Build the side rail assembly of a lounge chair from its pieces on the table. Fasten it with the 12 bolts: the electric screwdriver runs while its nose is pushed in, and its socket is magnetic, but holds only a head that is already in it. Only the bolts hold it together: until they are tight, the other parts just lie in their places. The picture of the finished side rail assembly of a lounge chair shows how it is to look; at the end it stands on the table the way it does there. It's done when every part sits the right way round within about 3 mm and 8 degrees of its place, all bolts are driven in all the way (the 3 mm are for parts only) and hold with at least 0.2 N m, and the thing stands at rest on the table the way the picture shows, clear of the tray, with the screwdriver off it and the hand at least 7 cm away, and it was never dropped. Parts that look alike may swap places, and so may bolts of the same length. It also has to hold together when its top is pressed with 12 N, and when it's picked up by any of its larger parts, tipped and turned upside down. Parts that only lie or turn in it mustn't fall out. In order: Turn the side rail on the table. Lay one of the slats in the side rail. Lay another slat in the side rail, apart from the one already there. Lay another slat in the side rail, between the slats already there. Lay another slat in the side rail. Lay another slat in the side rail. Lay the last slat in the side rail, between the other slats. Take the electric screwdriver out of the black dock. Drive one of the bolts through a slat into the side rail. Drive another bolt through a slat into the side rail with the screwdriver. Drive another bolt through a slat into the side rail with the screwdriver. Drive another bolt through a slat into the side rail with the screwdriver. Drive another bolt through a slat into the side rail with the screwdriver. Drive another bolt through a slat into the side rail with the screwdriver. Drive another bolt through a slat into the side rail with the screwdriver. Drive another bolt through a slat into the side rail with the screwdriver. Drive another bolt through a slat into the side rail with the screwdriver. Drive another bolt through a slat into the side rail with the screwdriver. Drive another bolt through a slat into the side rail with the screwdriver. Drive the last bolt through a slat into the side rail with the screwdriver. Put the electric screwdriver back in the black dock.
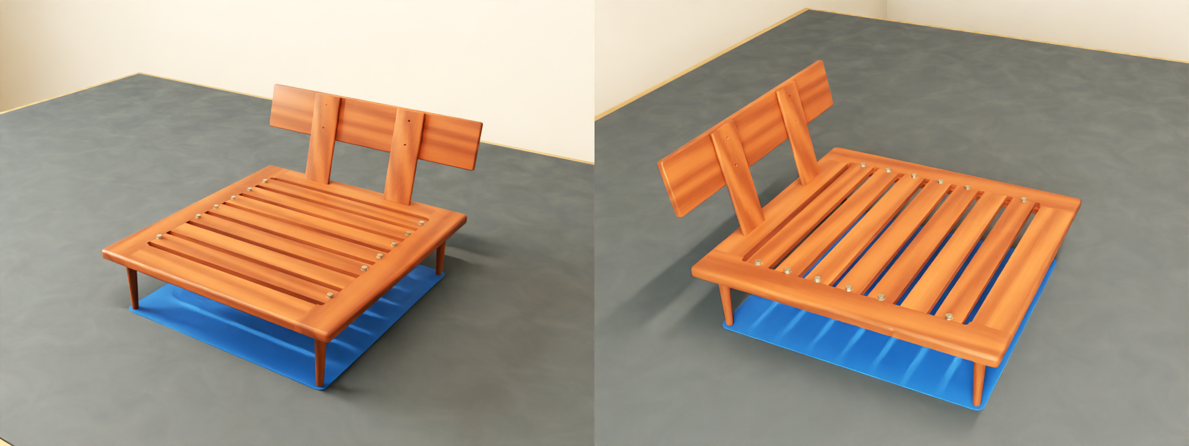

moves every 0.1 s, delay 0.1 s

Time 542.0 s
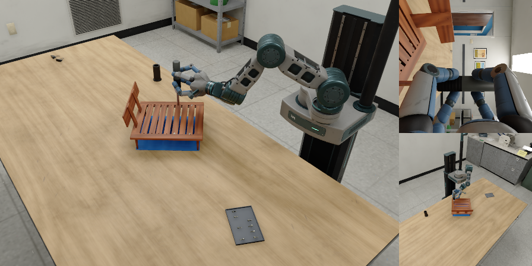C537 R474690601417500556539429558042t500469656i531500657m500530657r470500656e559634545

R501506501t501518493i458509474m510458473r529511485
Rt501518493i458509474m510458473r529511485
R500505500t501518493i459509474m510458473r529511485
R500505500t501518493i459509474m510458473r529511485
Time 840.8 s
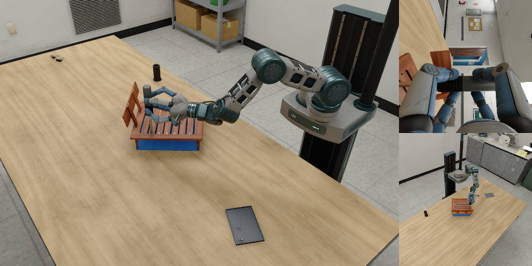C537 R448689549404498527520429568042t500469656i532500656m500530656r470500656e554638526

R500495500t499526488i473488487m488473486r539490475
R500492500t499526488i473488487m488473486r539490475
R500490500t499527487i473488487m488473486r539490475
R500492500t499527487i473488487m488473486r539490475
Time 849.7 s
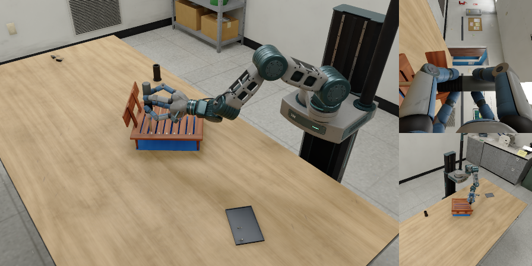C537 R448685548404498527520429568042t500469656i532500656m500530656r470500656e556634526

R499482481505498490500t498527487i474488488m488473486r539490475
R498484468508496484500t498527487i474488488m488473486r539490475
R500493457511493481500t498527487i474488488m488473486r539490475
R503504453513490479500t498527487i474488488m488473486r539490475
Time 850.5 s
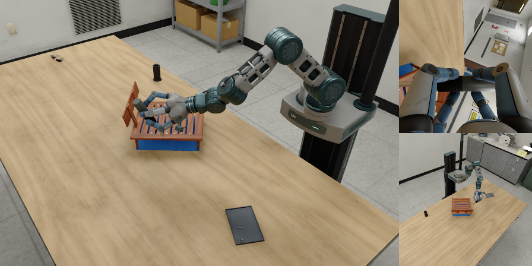C537 R450686522407533514477414546042t500469656i532500656m500530656r470500656e563619522

R517525456510485486500t498527487i474488488m488473486r539490475
R518526455511485486500t498527487i474488488m488473486r539490475
R519524455511484487500t498527487i474488488m488473486r539490475
R521522457511482488500t498527487i474488488m488473486r539490475
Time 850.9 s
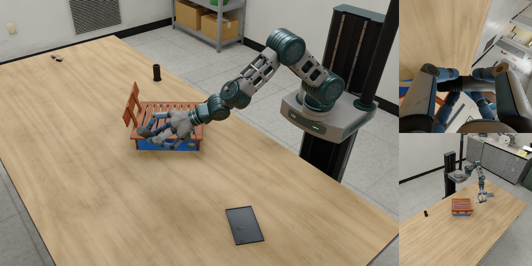C537 R458699500415553500448417522042t500469656i532500656m500530656r470500656e564618516

R524521461510481488500t498527487i474488488m488473486r539490475
R527521463510481488500t498527487i474488488m488473486r539490475
R530519462510480489500t498527487i474488488m488473486r539490475
R531516461510478490500t498527487i474488488m488473486r539490475
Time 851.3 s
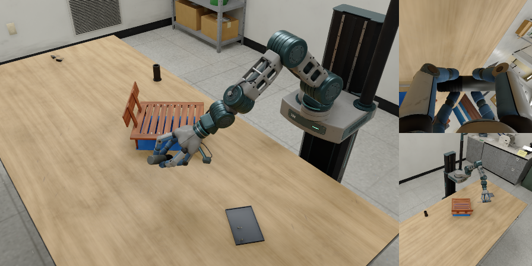C537 R468709483427568488433426493042t500469656i532500656m500530656r470500656e565618514

R532514461510477491500t498527487i474488488m488473486r539490475
R533513462510477491500t498527487i474488488m488473486r539490475
R536513462509477491500t498527487i474488488m488473486r539490475e505504492
R538512464509476492500t498527487i474488488m488473486r539490475
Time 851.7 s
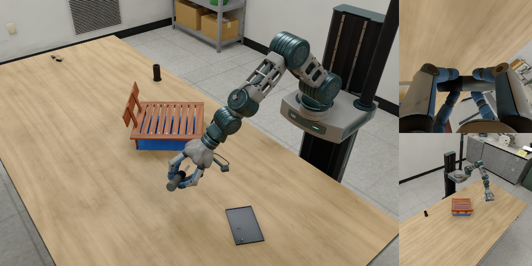C537 R482716466443579477431439460042t500469656i532500656m500530656r470500656e567618511

R541511467509474493500t498527487i474488488m488473486r539490475
R542508469508473493500t498527487i474488488m488473486r539490475
R542507472508473493500t498527487i474488488m488473486r539490475
R542505474507472493500t498527487i474488488m488473486r539490475
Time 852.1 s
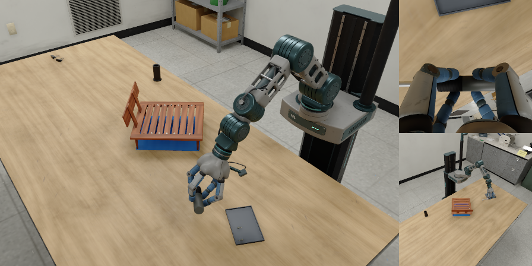C537 R500721452462588470446453430042t500469656i532500656m500530656r470500656e569619508

R543504477507472494500t498527487i474488488m488473486r539490475
R543503481506472495500t498527487i474488488m488473486r539490475
R545502482506471495500t498527487i474488488m488473486r539490475
R545502484505471495500t498527487i474488488m488473486r539490475
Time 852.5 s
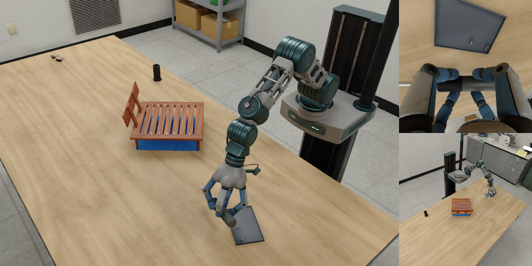C537 R519723443483593467477464410042t500469656i532500656m500530656r470500656e570619505

R545502486504471495500t498527487i474488488m488473486r539490475
R545501490504470495500t498527487i474488488m488473486r539490475
R544500493504470496500t498527487i474488488m488473486r539490475
R542499496503471496500t498527487i474488488m488473486r539490475
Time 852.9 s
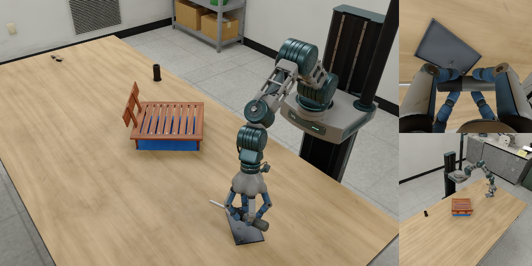C537 R536724437501595470510470405042t500469656i532500656m500530656r470500656e571619503

R541499498503471496500t498527487i474488488m488473486r539490475
R540498500502471496500t498527487i474488488m488473486r539490475
R539498501502471496500t498527487i474488488m488473486r539490475
R537499503501472496500t498527487i474488488m488473486r539490475
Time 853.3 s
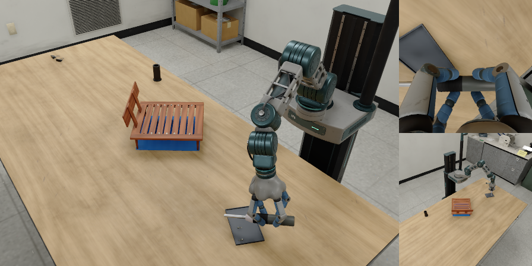C537 R554724436517596478548472417042t500469656i532500656m500530656r470500656e573620501

R531502503501475496500t498527487i474488488m488473486r539490475
R524505502501480497500t498527487i474488488m488473486r539490475
R513511501500487498500t498527487i474488488m488473486r539490475
R504515501500494499500t498527487i474488488m488473486r539490475
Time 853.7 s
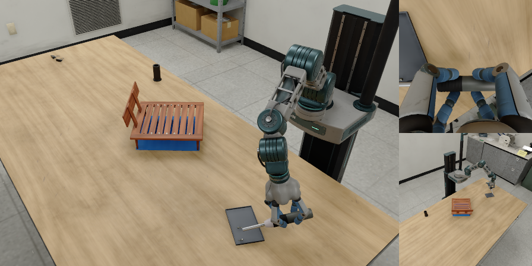C537 R569726437529595489575470440042t500469656i532500656m500530656r470500656e574623497

R499515501t498527487i474488488m488473486r539490475
R498512500500500500500t498527487i474488488m488473486r539490475
R498508500t498527487i474488488m488473486r539490475
R497504500t498527487i474488488m488473486r539490475
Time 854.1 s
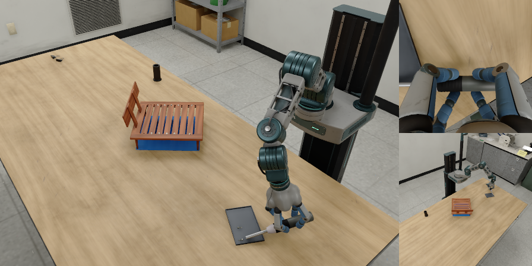C537 R569732438530595490576469443042t500469656i532500656m500530656r470500656e572626495

R497502500t498527487i474488488m488473486r539490475
Rt498527487i474488488m488473486r539490475
Rt498527486i474488487m488473486r539490475
R500500501t498527486i474488487m488473486r539490475
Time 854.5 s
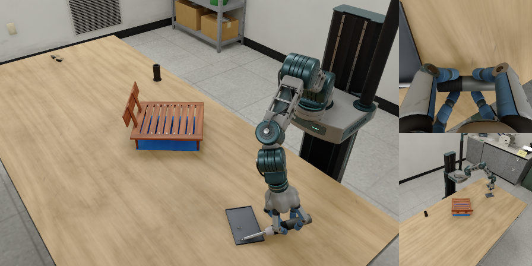C537 R568733437530595489576470443042t500469656i532500656m500530656r470500656e572627495

Rt498527486i474488487m488473486r539490475
Rt498527487i474488488m488473486r539490475
Rt498527487i474488488m488473486r539490475
Rt498527487i474488488m488473486r539490475
Rt498527487i474488488m488473486r539490475
Rt498527487i474488487m488473486r539490475
Rt498527487i474488487m488473486r539490475
Rt498527487i474488488m488473486r539490475
Rt498527487i474488488m488473486r539490475
Rt498527487i474488488m488473486r539490475
Rt498527487i474488487m488473486r539490475
Rt498527487i474488487m488473486r539490475
Rt498527487i474488487m488473486r539490475
Rt498527487i474488488m488473486r539490475
Rt498527487i474488488m488473486r539490475
Rt498527487i474488487m488473486r539490475
Rt498527487i474488487m488473486r539490475
Rt498527487i474488487m488473486r539490475
Rt498527487i474488488m488473486r539490475
Rt498527487i474488488m488473486r539490475
Rt498527487i474488487m488473486r539490475
Rt498527487i474488487m488473486r539490475
Rt498527487i474488487m488473486r539490475
Rt498527487i474488487m488473486r539490475
Rt498527487i474488487m488473486r539490475
Rt498527487i474488487m488473486r539490475
Rt498527487i474488487m488473486r539490475
R499499500t498527487i474488487m488473486r539490475
R498498500t498527487i474488487m488473486r539490475
R497498500t498527487i474488487m488473486r539490475
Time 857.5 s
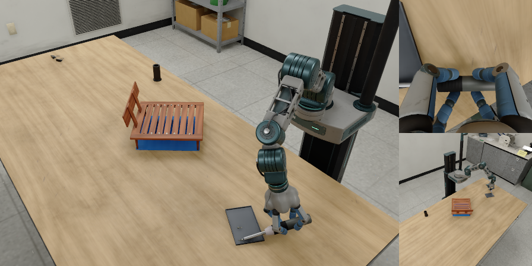C537 R567733438530595489576470443042t500469656i532500656m500530656r470500656e572627495

Rt498527487i474488488m488473486r539490475
R498499500t498527487i474488488m488473486r539490475
R497499499t498527487i474488488m488473486r539490475
R497499499t498527487i474488487m488473486r539490475
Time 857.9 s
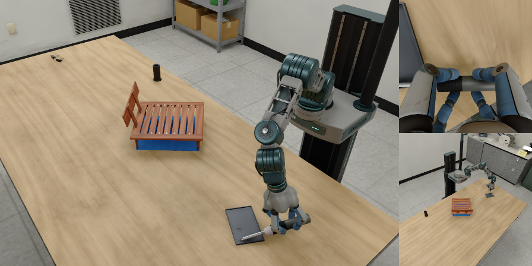C537 R566733437530595489576470443042t500469656i532500656m500530656r470500656e571627495

R497499500t498527487i474488487m488473486r539490475
R497499500t498527487i474488488m488473486r539490475
R496499499t498527487i474488488m488473486r539490475
R496500499t498527487i474488488m488473486r539490475
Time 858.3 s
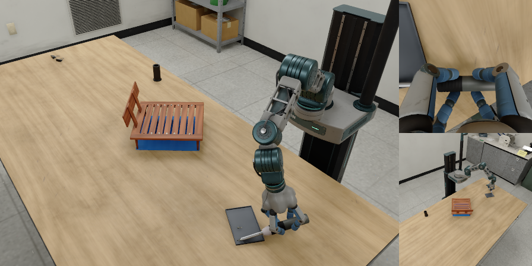C537 R565733437530595489576470443042t500469656i532500656m500530656r470500656e571628495

R497500500t498527487i474488487m488473486r539490475
R497500500t498527487i474488487m488473486r539490475
R498499500499500499500t498527487i474488487m488473486r539490475
R499499501495501499500t498527487i474488488m488473486r539490475
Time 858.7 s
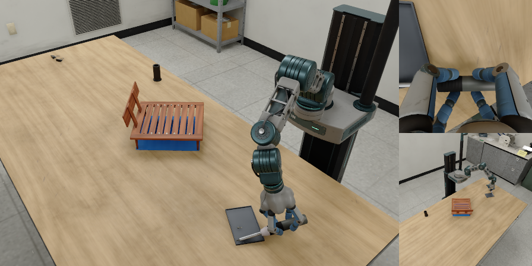C537 R564733437530595489576469443042t500469656i532500656m500530656r470500656e570628495

R500499502496501499500t498527487i474488488m488473486r539490475
R500499500505499500500t498527487i474488487m488473486r539490475
R500499498510497501500t498527487i474488487m488473486r539490475
R501500498505498501500t498527487i474488487m488473486r539490475
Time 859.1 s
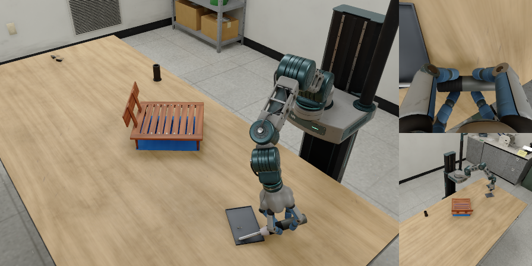C537 R564733437530595493577472443042t500469656i532500656m500530656r470500656e570630494

R500499500499501500500t498527487i474488488m488473486r539490475
R500497501497501499500t498527487i474488488m488473486r539490475
R501496501t498527487i474488487m488473486r539490475
R501495501t498527486i474488487m488473486r539490475
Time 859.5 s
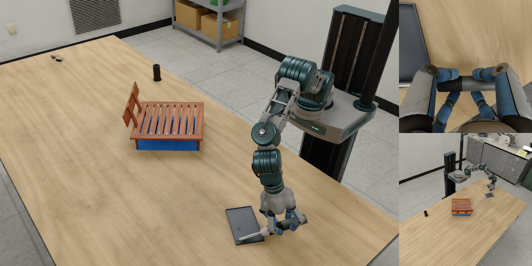C537 R564732437530595491577471443042t500469656i532500656m500530656r470500656e570629494

R500493500t498527486i474488487m488473486r539490475
R500493500t498527487i474488488m488473486r539490475
R500494500t498527487i474488488m488473486r539490475
Rt498527487i474488488m488473486r539490475
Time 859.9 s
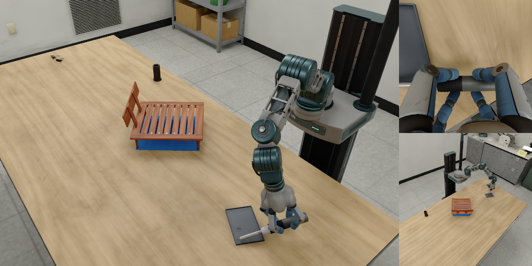C537 R564730437530595491576470443042t500469656i532500656m500530656r470500656e570628495

Rt498527487i474488488m488473486r539490475
Rt498527487i474488488m488473486r539490475
Rt498527487i474488488m488473486r539490475
Rt498527487i474488488m488473486r539490475
Rt498527487i474488488m488473486r539490475
Rt498527487i474488488m488473486r539490475
Rt498527487i474488488m488473486r539490475
Rt498527487i474488488m488473486r539490475
Rt498527487i474488488m488473486r539490475
Rt498527487i474488488m488473486r539490475
Rt498527487i474488488m488473486r539490475
Rt498527487i474488488m488473486r539490475
Rt498527487i474488488m488473486r539490475
Rt498527487i474488488m488473486r539490475
Rt498527487i474488488m488473486r539490475
Rt498527487i474488488m488473486r539490475
Rt498527487i474488488m488473486r539490475
Rt498527487i474488488m488473486r539490475
Rt498527487i474488488m488473486r539490475
Rt498527487i474488488m488473486r539490475
Rt498527487i474488488m488473486r539490475
Rt498527487i474488488m488473486r539490475
Rt498527487i474488488m488473486r539490475
Rt498527487i474488488m488473486r539490475
Rt498527487i474488488m488473486r539490475
Rt498527487i474488488m488473486r539490475
Rt498527487i474488488m488473486r539490475
Rt498527487i474488488m488473486r539490475
Rt498527487i474488488m488473486r539490475
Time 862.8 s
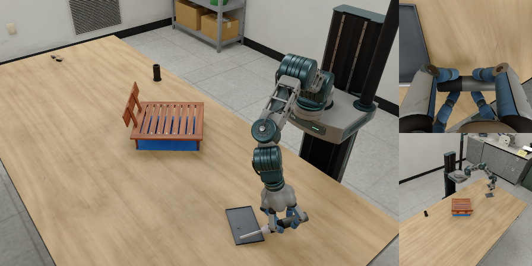C537 R564730437530595491576470443042t500469656i532500656m500530656r470500656e570628495

Rt498527487i474488488m488473486r539490475
Rt498527487i474488488m488473486r539490475
Rt498527487i474488488m488473486r539490475
Rt498527487i474488488m488473486r539490475
Rt498527487i474488488m488473486r539490475
Rt498527487i474488488m488473486r539490475
Rt498527487i474488488m488473486r539490475
R499495500t498527487i474488488m488473486r539490475
R498488500500501500500t498527487i474488488m488473486r539490475e505496501
R493485499500505501500t498527487i474488488m488473486r539490475
R485488496501513503500t498527487i474488488m488473486r539490475
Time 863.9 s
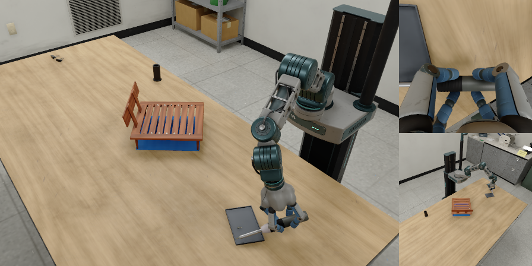C537 R564728437530595491576470442042t500469656i532500656m500530656r470500656e571627495

R473494496501521504500t498527487i474488488m488473486r539490475
R464499496500527505500t498527487i474488488m488473486r539490475
R460502497500529506500t498527487i474488488m488473486r539490475
R458503498500530506500t498527487i474488488m488473486r539490475
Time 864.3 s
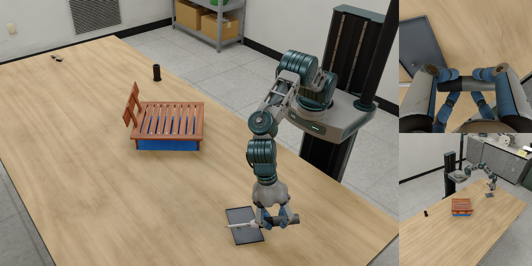C537 R551726435520597484555475420042t500469656i532500656m500530656r470500656e570625497

R456503499499530506500t498527487i474488488m488473486r539490475
R455503502498531506500t498527487i474488488m488473486r539490475
R455502505498531506500t498527487i474488488m488473486r539490475
R454500507497530506500t498527487i474488488m488473486r539490475
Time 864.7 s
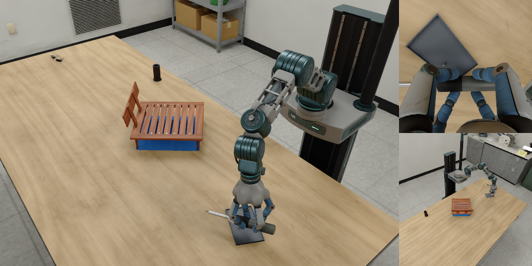C537 R535727435506597478523477405042t500469656i532500656m500530656r470500656e568626498

R453498510497530507500t498527487i474488488m488473486r539490475
R453496513496530507500t498527487i474488488m488473486r539490475
R454495515496530507500t498527487i474488488m488473486r539490475
R454495519495530507500t498527487i474488488m488473486r539490475
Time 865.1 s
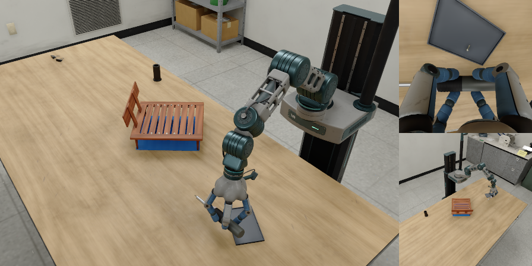C537 R512727439484596475477472407042t500469656i532500656m500530656r470500656e565627501

R454495521494529508500t498527487i474488488m488473486r539490475
R455493524494529509500t498527487i474488488m488473487r539490475
R456490525494529509500t498527487i474488488m488473487r539490475
R457488527493529509500t498527487i474488488m488473486r539490475
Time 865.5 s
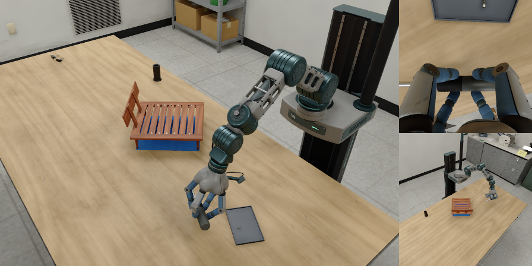C537 R492725448464591478445461427042t500469656i532500656m500530656r470500656e562628502

R457487530492528510500t498527487i474488488m488473486r539490475
R459487532492527510500t498527487i474488488m488473486r539490475
R462486534492526511500t498527487i474488488m488473487r539490475
R465485537492526511500t498527487i474488488m488473487r539490475
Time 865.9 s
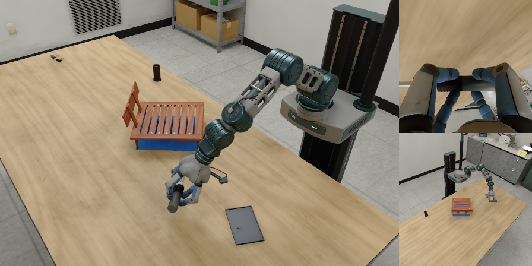C537 R474720461445583487427445459041t500469656i532500656m500530656r470500656e560628504

R467484539491525512500t498527487i474488488m488473486r539490475
R467482539491524513500t498527487i474488488m488473486r539490475e499505503
R469480539491523513500t498527487i474488488m488473486r539490475
R473478540491522514500t498527487i474488488m488473487r539490475
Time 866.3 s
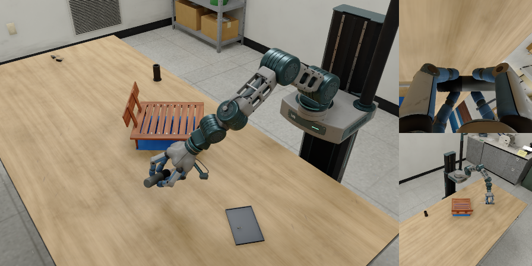C537 R461714476431572498428431489041t500469656i532500656m500530656r470500656e559629506

R476476544491521514500t498527487i474488488m488473487r539490475
R477474545490520515500t498527487i474488488m488473487r539490475
R479472545490520516500t498527487i474488488m488473486r539490475
R480472545491519516500t498527487i474488488m488473486r539490475
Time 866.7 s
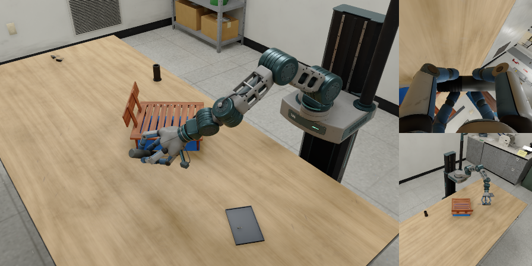C537 R450704494419558512445419520041t500469656i532500656m500530656r470500656e558630509

R483472544491518517500t498527487i474488488m488473487r539490475
R488471544491517517500t498527487i474488488m488473487r539490475
R492470543491515518500t498527487i474488488m488473487r539490475
R493470544492514519500t498527487i474488488m488473486r539490475
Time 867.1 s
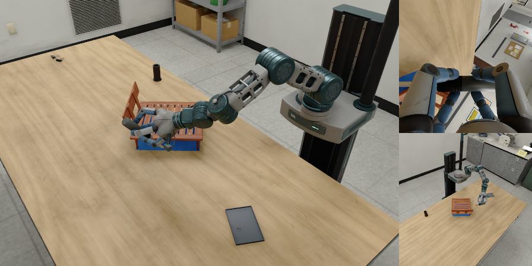C537 R443692513413540528474414543041t500469656i532500656m500530656r470500656e556631511

R493474546492514520500t498527487i474488488m488473486r539490475
R493479546491513522500t498527487i474488488m488473487r539490475
R497486544492512522500t498527487i474488488m488473487r539490475
R502493541493510521500t498527487i474488488m488473487r539490475
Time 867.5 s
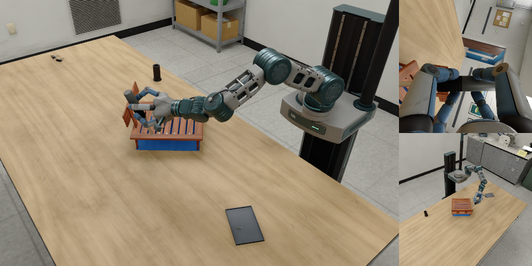C537 R439681533411519541509418556041t500469656i532500656m500530656r470500656e554633515

R504502533495508518500t498527487i474488488m488473486r539490475
R504511523497505513500t498527487i474488488m488473486r539490475
R502516512498503507500t498527487i474488488m488473487r539490475
R501514506t498527487i474488488m488473487r539490475
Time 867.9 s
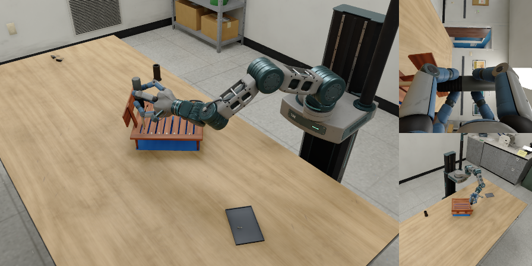C537 R441682548414500551536429560041t500469656i532500656m500530656r470500656e549645516

R500509502t498527487i474488488m488473487r539490475
Rt498527487i474488488m488473486r539490475
Rt498527487i474488488m488473486r539490475
Rt498527487i474488488m488473487r539490475
